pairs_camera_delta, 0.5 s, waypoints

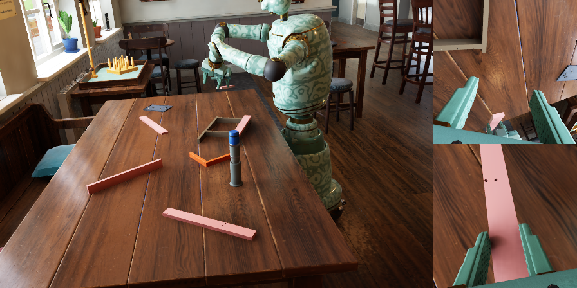R 46 -340 2229, 20 55 81, 96 4 -27, 34. L -20 -289 1845, -12 60 79, -89 -41 17, 61. Base. Camera 683, -6 -92 -39

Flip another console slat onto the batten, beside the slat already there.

R: position x=-73 y=-83 z=-91 rotation rx=-28.9 ry=-8.0 rz=+5.5 grip=-10 | L: position x=+12 y=-8 z=+92 rotation rx=+26.1 ry=+5.4 rz=+6.1 grip=+4 | base forward=+0 left=+0 turn_left=+0.0
